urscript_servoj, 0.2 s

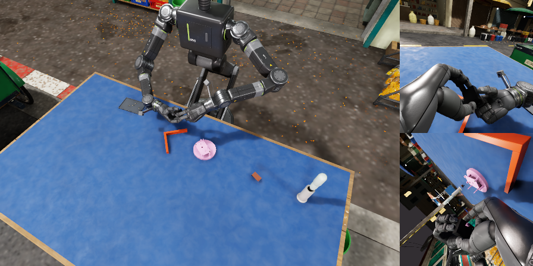R joints 48 16 -57 69 141 -43 71, 527 106 160, -4 78 62, 22 61 -76, 22, tips 15 21 124, 15 71 125, 7 45 63, -10 43 56, -22 42 51. L joints 60 57 -64 105 88 -25 37, 528 122 172, 0 -77 -64, -97 15 -19, 29, tips 15 -25 124, 24 -69 125, 6 -69 125, -10 -43 56, -22 -42 51. Torso joints 253. Base. Camera 1174 557 1065, -52 -27 -81, -45 89 -1
servoj([0.8406, 0.2819, -1.0029, 1.2092, 2.4595, -0.7567, 1.2400]) # right
rq_move(196) # right
set_thumb([0.015, 0.021, 0.124]) # right
set_index([0.015, 0.071, 0.125]) # right
set_middle([0.007, 0.045, 0.063]) # right
set_ring([-0.010, 0.043, 0.056]) # right
set_little([-0.022, 0.042, 0.051]) # right
servoj([1.0469, 1.0019, -1.1192, 1.8291, 1.5310, -0.4355, 0.6421]) # left
rq_move(178) # left
set_thumb([0.015, -0.025, 0.124]) # left
set_index([0.024, -0.069, 0.125]) # left
set_middle([0.006, -0.069, 0.125]) # left
set_ring([-0.010, -0.043, 0.056]) # left
set_little([-0.022, -0.042, 0.051]) # left
set_torso([0.253])
set_base([0.000, 0.000, 0.0000])

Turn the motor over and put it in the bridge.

rq_move(168) # right
set_thumb([0.015, 0.014, 0.124]) # right
set_index([0.015, 0.079, 0.125]) # right
set_middle([0.007, 0.044, 0.069]) # right
set_ring([-0.010, 0.040, 0.062]) # right
set_little([-0.021, 0.040, 0.055]) # right
rq_move(217) # left
set_thumb([0.017, -0.034, 0.122]) # left
set_index([0.023, -0.065, 0.124]) # left
set_middle([0.006, -0.067, 0.124]) # left
set_little([-0.022, -0.041, 0.051]) # left
set_base([0.000, 0.000, 0.0001])
